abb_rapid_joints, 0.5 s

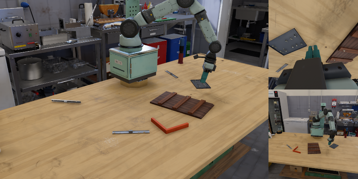R joints -39 56 -5 94 1 42 -4, 392 233 72, -14 -16 -98, 63 -77 4, 6. Camera 1220 -1065 647, -69 60 -40, 66 75 0
MoveAbsJ [-38.5,56.2,-4.6,94.1,1.3,41.9,-4.3], vmax, fine, tool0;
g_MoveTo 6.2;

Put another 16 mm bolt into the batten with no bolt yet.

MoveAbsJ [-24.5,49.8,-3.7,112.9,4.9,5.2,-6.4], vmax, fine, tool0;
g_MoveTo 0.2;
